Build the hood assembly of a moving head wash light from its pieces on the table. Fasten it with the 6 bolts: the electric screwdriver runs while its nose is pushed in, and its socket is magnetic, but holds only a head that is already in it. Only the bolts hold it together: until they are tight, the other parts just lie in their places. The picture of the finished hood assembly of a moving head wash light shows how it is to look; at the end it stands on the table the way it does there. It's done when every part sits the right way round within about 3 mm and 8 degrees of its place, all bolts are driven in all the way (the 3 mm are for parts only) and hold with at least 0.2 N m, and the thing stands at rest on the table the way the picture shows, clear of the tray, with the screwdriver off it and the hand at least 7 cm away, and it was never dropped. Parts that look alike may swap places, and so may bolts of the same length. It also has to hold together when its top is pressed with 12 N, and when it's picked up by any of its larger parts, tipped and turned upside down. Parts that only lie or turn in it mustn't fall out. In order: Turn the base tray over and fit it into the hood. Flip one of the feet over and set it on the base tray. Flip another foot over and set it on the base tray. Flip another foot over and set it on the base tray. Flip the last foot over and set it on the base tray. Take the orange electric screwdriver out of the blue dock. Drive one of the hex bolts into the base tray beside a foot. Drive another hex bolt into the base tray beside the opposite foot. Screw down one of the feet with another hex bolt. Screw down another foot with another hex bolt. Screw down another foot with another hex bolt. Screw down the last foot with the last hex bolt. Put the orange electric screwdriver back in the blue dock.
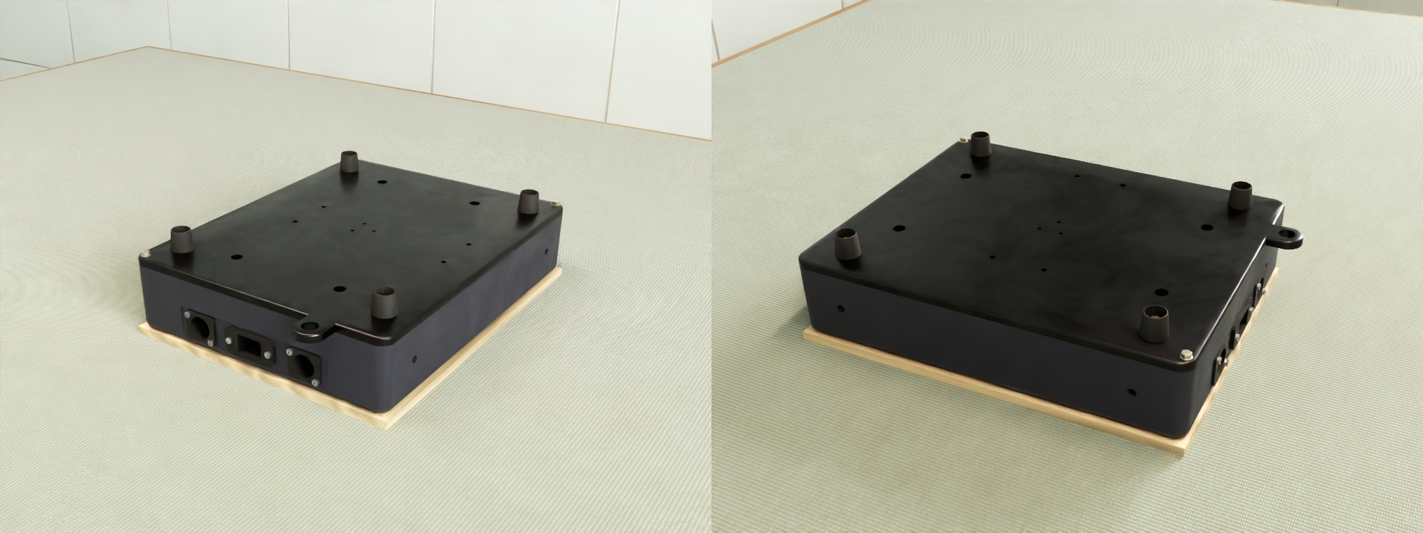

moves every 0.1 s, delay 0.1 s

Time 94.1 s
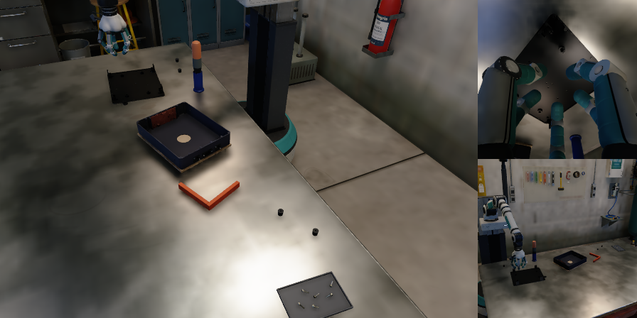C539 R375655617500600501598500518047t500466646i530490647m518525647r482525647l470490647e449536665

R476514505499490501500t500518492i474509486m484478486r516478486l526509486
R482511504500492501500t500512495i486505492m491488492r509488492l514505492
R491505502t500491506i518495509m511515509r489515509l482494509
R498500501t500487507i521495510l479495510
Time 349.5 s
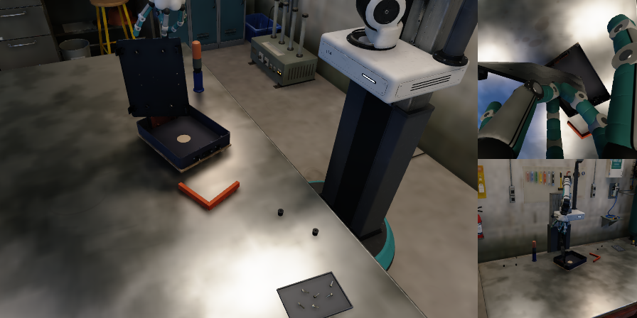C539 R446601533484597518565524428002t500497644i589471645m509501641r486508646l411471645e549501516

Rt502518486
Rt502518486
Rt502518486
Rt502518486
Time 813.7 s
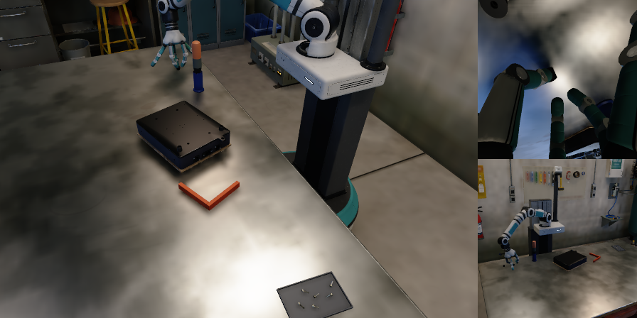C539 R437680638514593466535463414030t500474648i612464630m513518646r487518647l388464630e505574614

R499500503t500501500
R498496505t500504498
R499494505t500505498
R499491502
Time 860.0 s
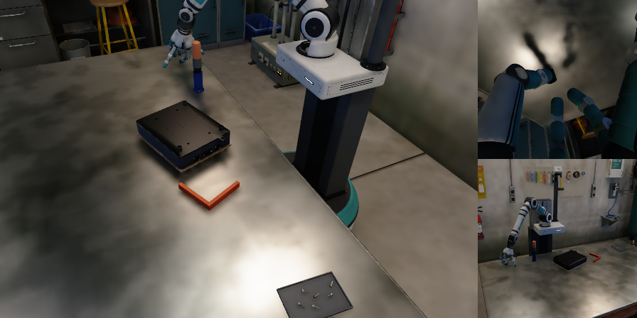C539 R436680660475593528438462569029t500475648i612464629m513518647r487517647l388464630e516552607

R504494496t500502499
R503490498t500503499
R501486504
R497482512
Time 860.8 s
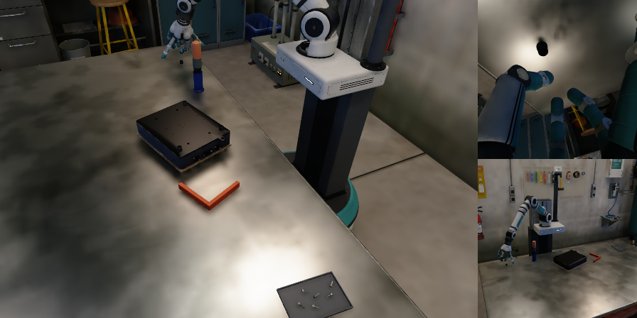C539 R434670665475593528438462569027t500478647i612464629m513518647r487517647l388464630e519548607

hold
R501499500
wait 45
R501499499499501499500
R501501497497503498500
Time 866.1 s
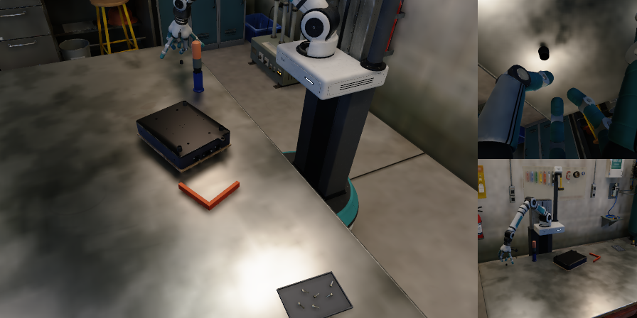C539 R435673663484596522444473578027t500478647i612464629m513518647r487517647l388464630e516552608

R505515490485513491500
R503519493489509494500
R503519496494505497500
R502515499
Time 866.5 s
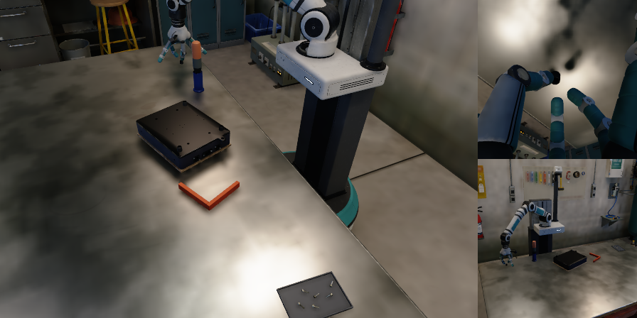C539 R437680658499600503458497591027t500478647i612464629m513518647r487517647l388464630e511562612

R501508500
R501503500
hold
hold
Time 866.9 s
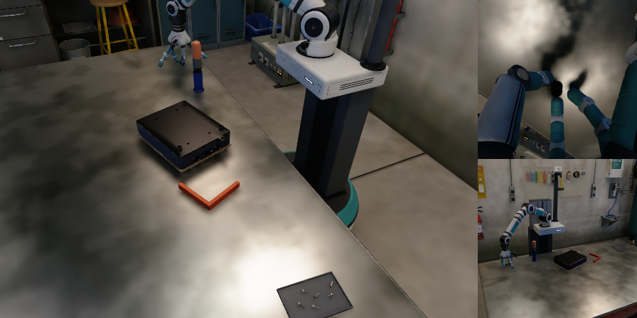C539 R437685658500600501460499592027t500478647i612464629m513518647r487517647l388464630e510565613

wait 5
Rt500502500m499498500r502498500l499500499
Rt500505500m497496500r503496500
Rt500506500m497496500r504496500
Rt500501499m499499499r501499499
Rt500504498i498500502m497496498r503496498l500500499
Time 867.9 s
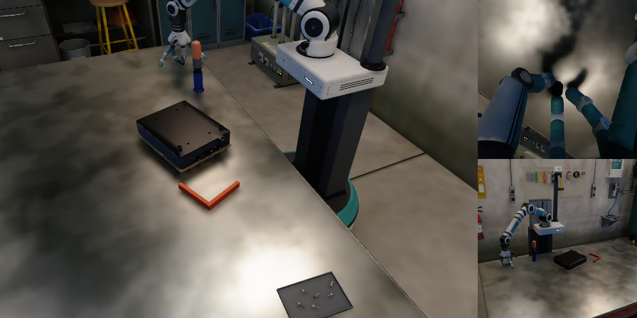C539 R437685658500600501460499591020t500483647i612464629m511515647r489515647l389464631e510565613

Rt500505498i494502505m497496498r503496498l502501502
Rl504501503
Ri494502505l503501502
Ri494502505l503501502
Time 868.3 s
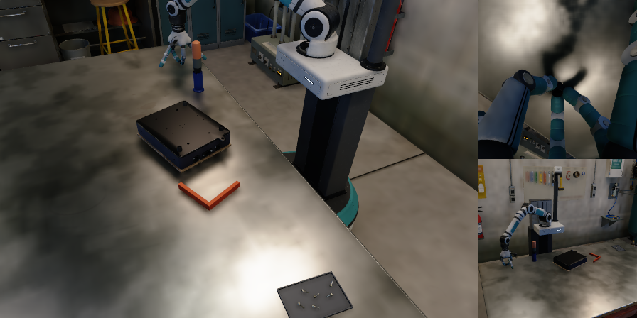C539 R437685658500600501460499591012t500486646i607465634m509512645r492512646l393466634e510565613

Ri494502505r501498499l505501504
Rl506502504
Ri498500501
Rl502501501
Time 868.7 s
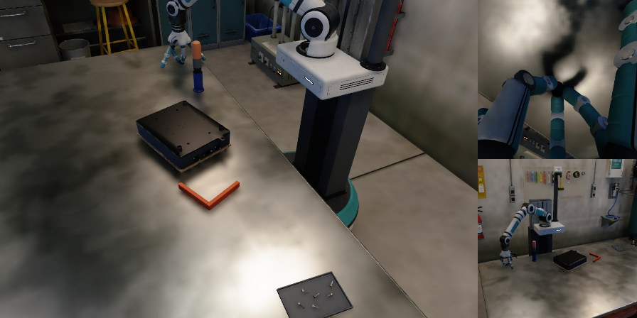C539 R437685658500600501460499591012t500486646i601467639m509512645r492512646l398467638e510565613

Rl502501501
Ri499501501
Ri498501501
Rl501500501
hold
R501497499i499500501
R501491499
R501482499500499500500
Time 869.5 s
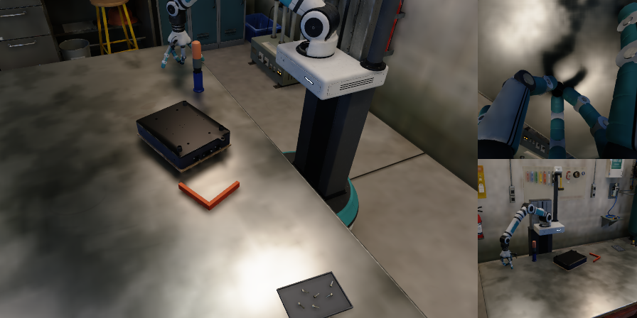C539 R437685658500600501460499591012t500486646i598468640m509512645r492512646l402468641e510565613

R500470497500498500500r502498499
R500461493500496500500i501500499
R500455487500493500500
R500457479500490500500i501500499
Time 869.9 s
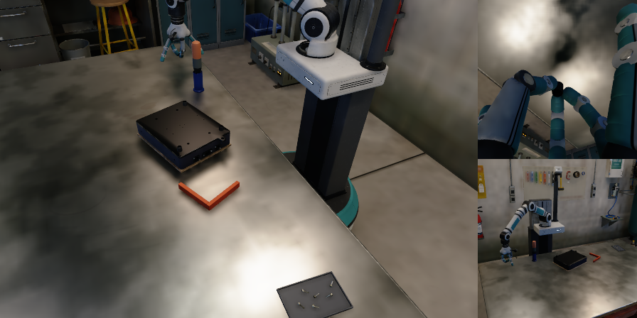C539 R437671656500600501456499590012t500486646i598468641m509512645r492512646l402468641e514556610

R497466467500489500500i499500500
R495477456499489499500r501498499
R494487449499489499500
R495494448500490500500
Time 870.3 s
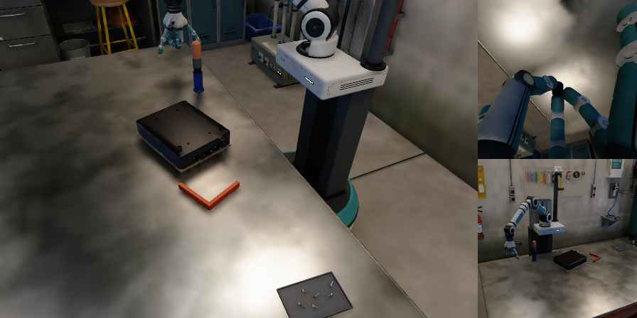C539 R436659644500600501444499583012t500486646i597468641m509512645r492512646l402468641e516549603

R496498448500491500500
R496499448500491500500
R495500448499490500500
R494498448499490500500
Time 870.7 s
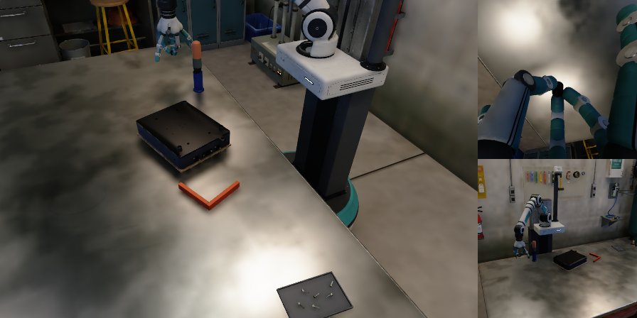C539 R433658619500600501431499572012t500486646i597468641m509512645r492512646l402468641e517543590

R496499448499490500500
R496499448500490500500
R496499448500491500500
R494497448499491500500
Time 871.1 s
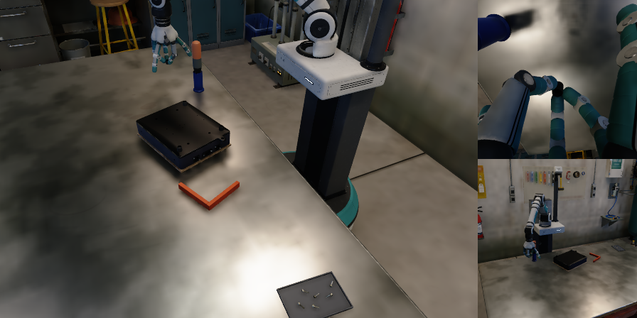C539 R431658599500600501422499563012t500486646i597468641m509512645r492511646l402468641e516542583

R494497449499490500500t500503499
R494498449500490501500
R495500449500490501500
R495501450499491500500t500503498
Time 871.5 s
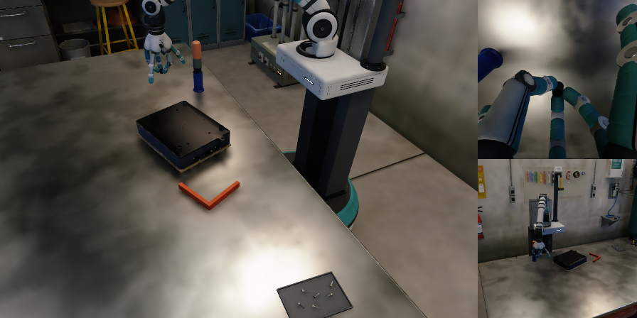C539 R428658577500600501414499551012t500486646i597468641m509512645r492512646l402468641e515542574

R494501450499491500500
R494500449499490500500
R494500449500490500500r502497499
R494500450500491500500
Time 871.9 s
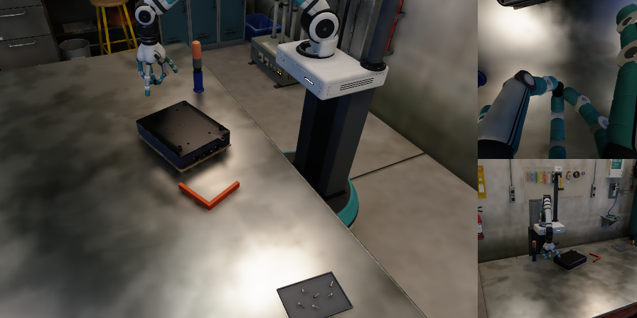C539 R425658552500600501407499536012t500487645i597468641m509512646r492512646l402468641e513546563

R496500450499491500500m498498499
R496498450499490500500r502497498
R495499449499490500500
R494500450499491500500
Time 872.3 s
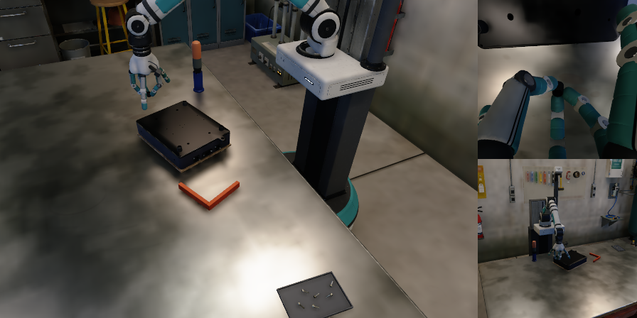C539 R423658530500600501403500523011t500487645i597468641m508512646r492511646l402468641e510551553

R495502455500491501500
R497504464500493501500
R499507479499496500500
R500508491499498500500
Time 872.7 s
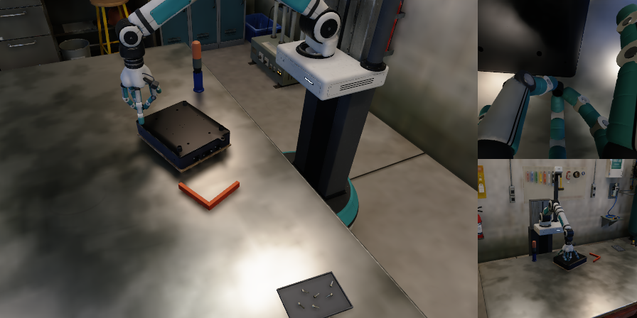C539 R421660514499600501401499513011t500486645i597468641m508512646r492511646l402468641e509556547

hold
hold
R501499502
hold
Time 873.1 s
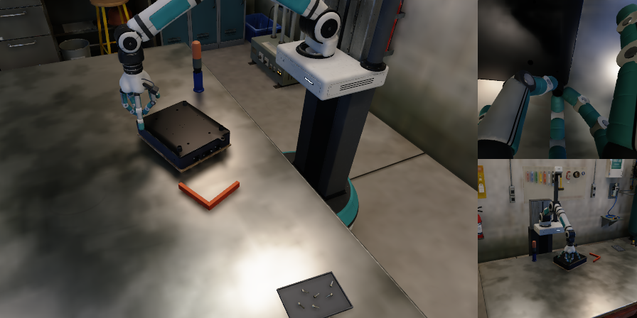C539 R421662511499600501401499511011t500486645i597468641m508512646r492511646l402468641e508558545

hold
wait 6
Rm499498499
hold
hold
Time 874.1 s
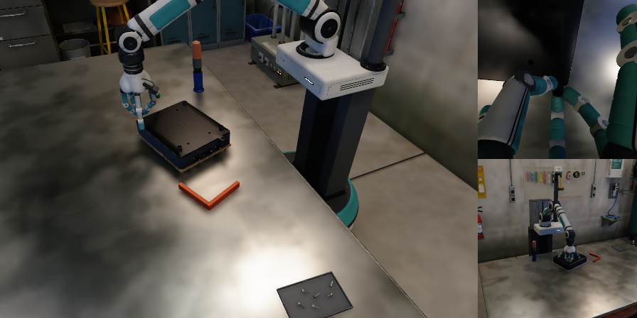C539 R421662511499600500401499511011t500486645i597468641m508512646r492511646l402468641e508557545

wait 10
R501500500t500502499m498499499
R502503500r502498498
R504507499
R504510498
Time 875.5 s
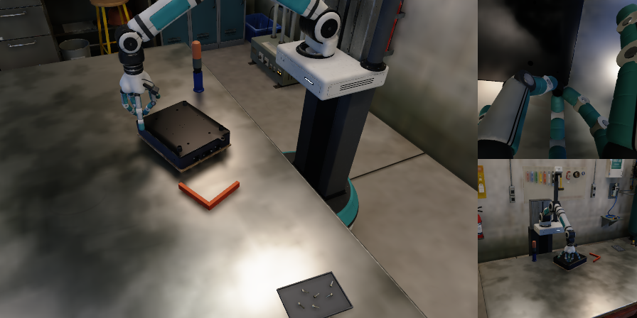C539 R421663511499600500401499511011t500486646i597468641m508512646r492511646l402468641e508558545

R504511497
R503509498
R502506499
R501503500
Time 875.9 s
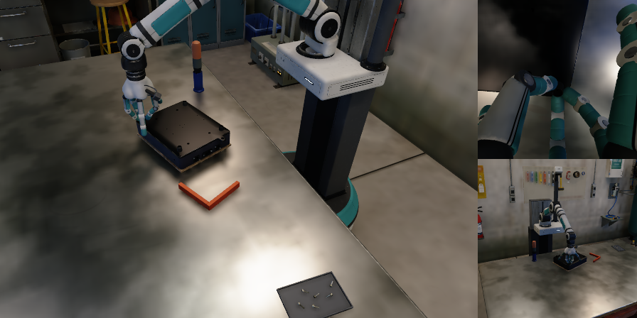C539 R422668510499600501401499511011t500486646i597468641m508512646r492511646l402468641e507559544

R500502501
R500501501
hold
Rm499498499
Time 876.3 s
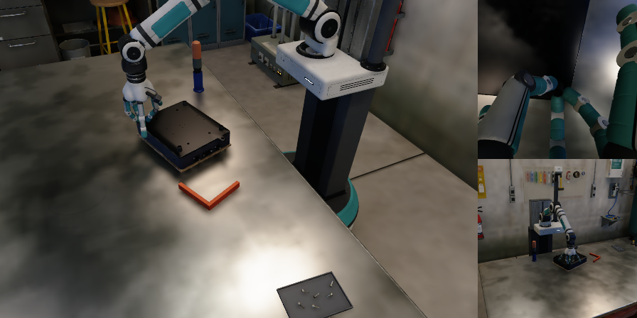C539 R422669510499600500401499511011t500486646i597468641m508512646r492511646l402468641e507560544

hold
hold
Rt500501500m499499500r501499500
Rt500501500m499500500r499500500
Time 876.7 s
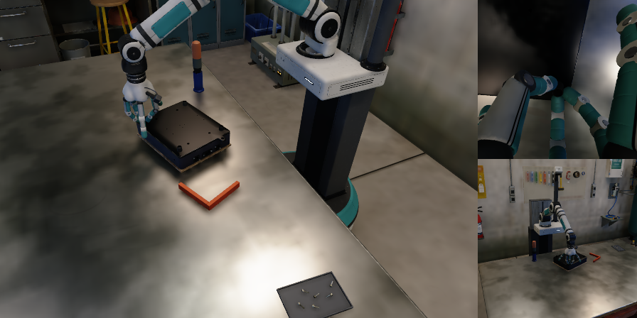C539 R422669510499600500401499511011t500486646i597468641m509511646r492511645l402468641e507560544

Rt500499500m500501500
Rr500501500
Rt500499500m501501500r500501500
Rt500498500m501502500r499502500
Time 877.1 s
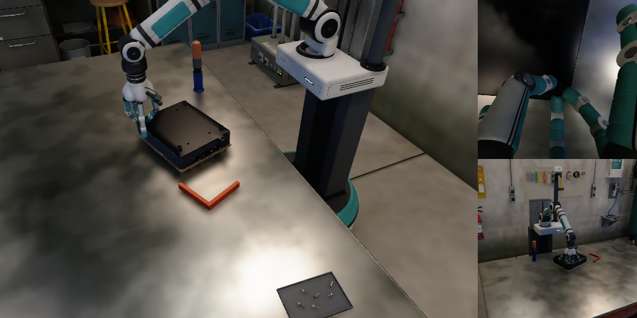C539 R422669510499600500401499511014t500485646i597468641m509512646r491512646l402468641e507560544

Rt500496500m503504500r498503500
Rt500495500i507498496r497504500l493498495
Ri510497493l489496492
Ri511497492m502502501r498502501l489496491
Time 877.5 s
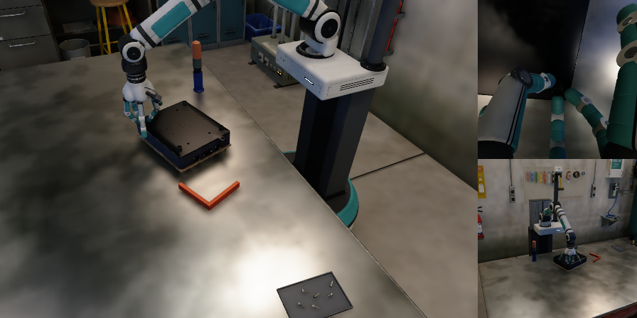C539 R422669510499600500401499511022t500480646i601467639m511516646r489515646l399467639e507560544

Rt500499501i509497493l492497493
Ri506498495l495498496
Ri503499497
Ri501500499l498500499
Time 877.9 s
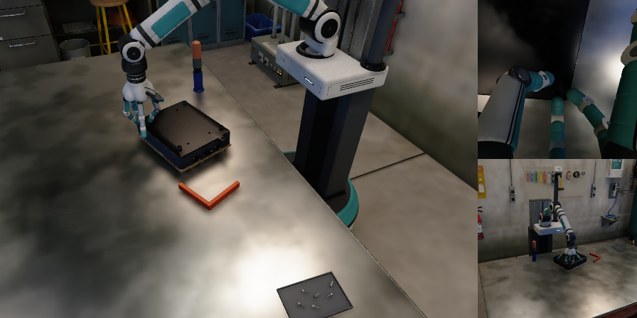C539 R422669510499600500401499511026t500479647i611464630m513517647r488517647l388463630e507560544

hold
hold
Ri504499496
Ri503499497
hold
Ri503499497
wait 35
R501496501
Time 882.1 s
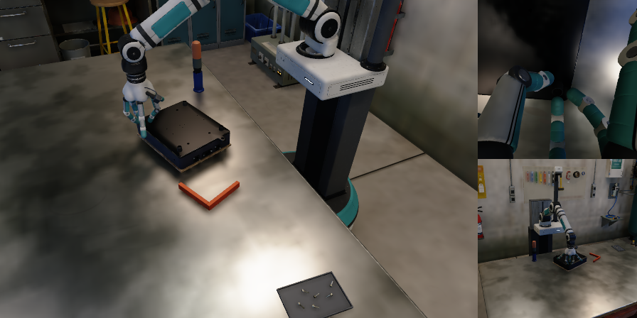C539 R422669510499600500401499511026t500479647i612464630m513517647r488517647l388464631e507560544

R501492501
R501484501
R501478501
R500478501
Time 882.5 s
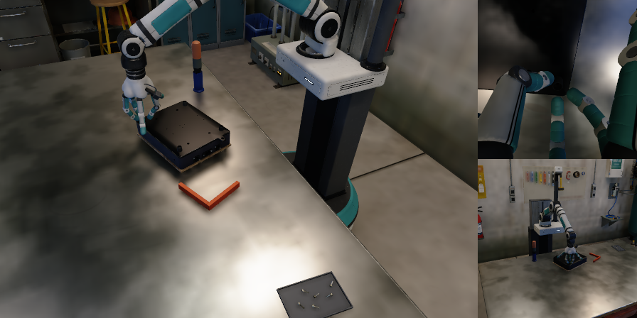C539 R422663510499600500401499511026t500479647i612464630m513517647r488517647l388464631e508557545

R500484501
R501491501
hold
hold
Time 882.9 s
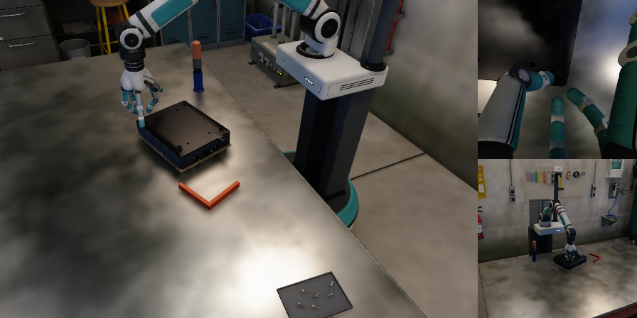C539 R423659510499600500401499511026t500479647i612464630m513517647r488517647l388464631e509555545

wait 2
Rt500499500r499501500
Rt500491503i499500501m505507503r495507503l502500501
Rt500471506i490503507m517524506r482524506l510503507
Rt500449504i481506513m531542504r469542504l518506512
Rt500447497i478507513m533546497r467546497l520506511
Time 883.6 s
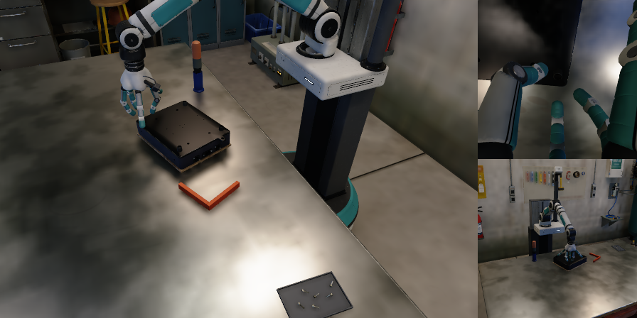C539 R423659510499600500401499511063t500459652i605466636m523532652r477532652l397467638e509555545

Rt500464494i484505509m524533493r476533493l513504506
Rt500479494l507502502
Rm505507497r495507497
hold
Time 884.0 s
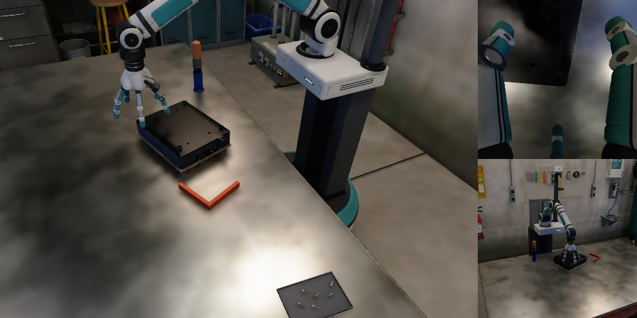C539 R423659510499600500401499511158t500411647i587472646m552571647r448571647l414472647e509555545

Rt500499500
Rt500502500
R500498501t500502500
R501493502500501500500
R502487504
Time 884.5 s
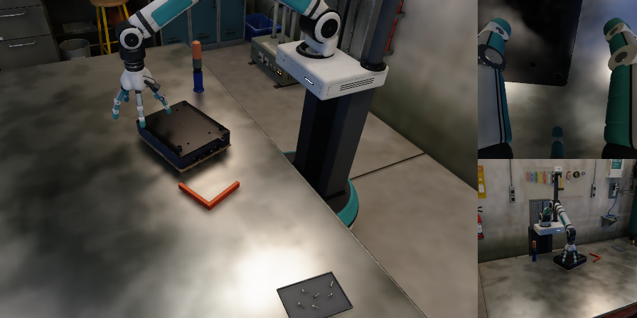C539 R422658510499600501401499511158t500410646i586472647m553573646r447573647l415472647e510555545

R503475507500503500500
R505465510500504500500
R506457512500505500500
R507453513500506500500
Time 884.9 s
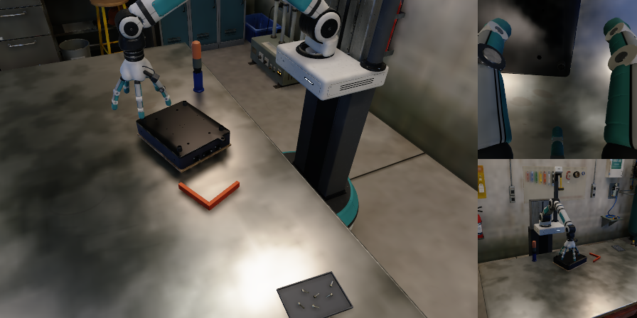C539 R424647512499600501401499516158t500410646i586472647m553573646r447573647l415472647e514548548

R507452516500507500500
R509455521500507500500t500502500i498501500m499498500r501498500l502501500
R514463528500507499500t500506500i495502500m497495500r503496500l505502500
R518471535500507499500t500508500i492503500m495493500r505493500l507502500
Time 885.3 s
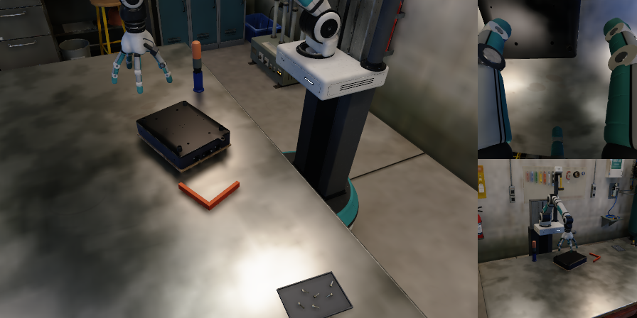C539 R427630519499600500403499524158t500411646i585472647m552572647r447572647l415472647e520541552

R520482542500507500500t500510500i491503500m494492500r506492500l509503500
R521490545500507500500t500510500i490503500m494492500r506492500l509503500
R523495545500506499500t500507500i490503500m494492500r506492500l510503500
R524497545500506499500t500505500i490503500m494492500r506492500l510503500
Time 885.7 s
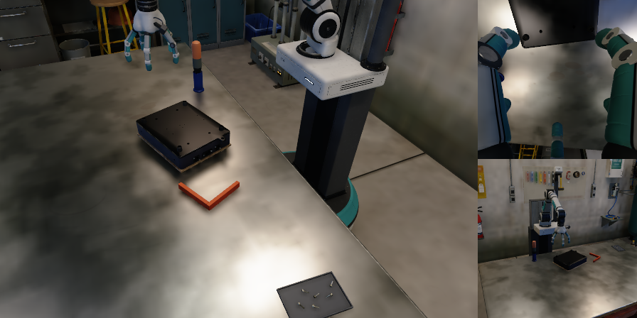C539 R434621535499600500406499534138t500423647i574476647m546562647r454563647l426476647e530532560

R525499546501506500500t500505500i490503500m493491500r506491500l510503500
R525499547501506500500t500506500i490503500m493491500r507491500l510503500
R524500545500506500500t500507500i490503500m493491500r507491500l510503500
R523501544500506500500t500508500i490503500m494491500r507491500l510503500
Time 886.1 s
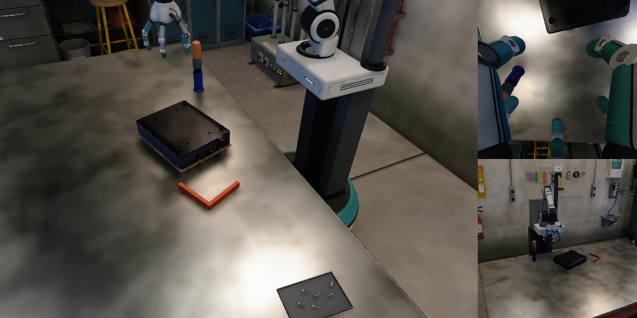C539 R446621557499600500410499543113t500431647i560480647m537550647r463551647l440480647e543524569

R523501544501506499500t500508500i490503500m493491500r507491500l510504500
R522500544501506499500t500509500i489504500m493491500r507491500l511504500
R522502545500506500500t500509500i489504500m493491500r507491500l511504500
R523505545500506500500t500509500i489504500m493490500r507490500l511503500
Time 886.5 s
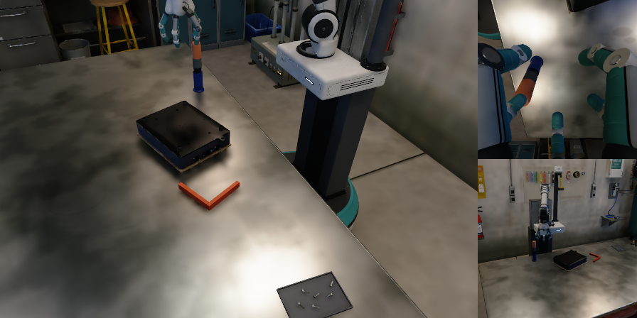C539 R455622575499600500414499551088t500442647i548484647m529540647r471540647l452485647e551521574

R522510541501506500500t500509500i494502500m497495500r503495500l506502500
R518514535501505500500t500510500i494502500m497496500r503496500l506502500
R512512525501504499500t500510500m499498500
R507508515t500502500i495501499m497496499r503496499l505502499
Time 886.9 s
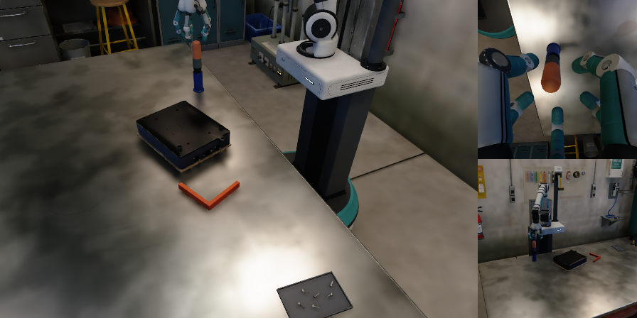C539 R463627592499600500418499558068t500454647i539488647m524533647r476533647l461487647e554520577

R504504507500501500500t500504499i492502498m496494498r504493498l508502498
Rt500503499r504494498l507502498
hold
Rt500502500i505499501m503504501r497504501l495499501
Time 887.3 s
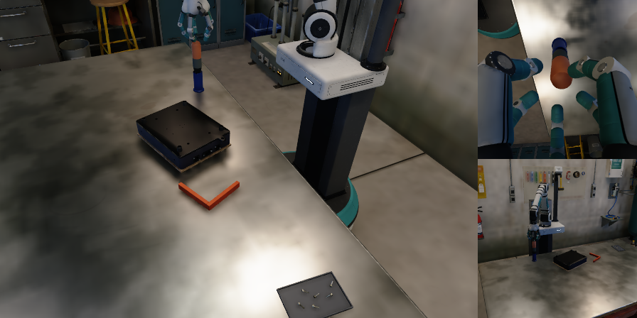C539 R465628595500600500419500559055t500459646i531490646m520527645r480527645l469490645e554520577

Rl494498501
Rt500501501
hold
hold
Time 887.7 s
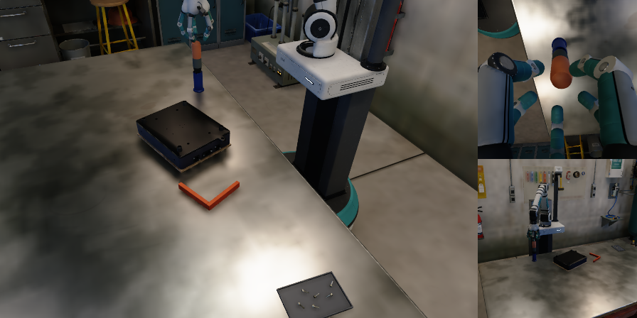C539 R464628595500600500419499559060t500461646i536488647m522531646r478530646l464488646e554520577

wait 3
R500503500
R499508500
R497516500
R496525499
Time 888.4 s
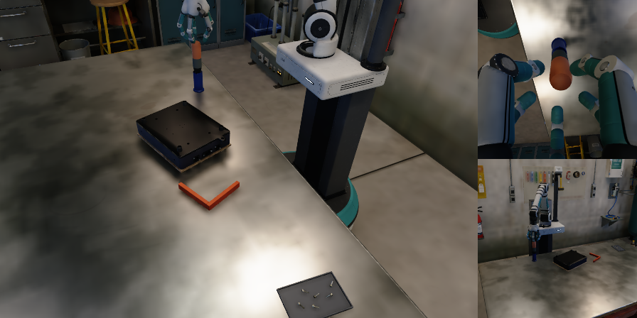C539 R464631594499600500419499559061t500461647i537488647m523531646r477531646l463488646e552521577

R497534499
R499540499
R501540500
R501536500
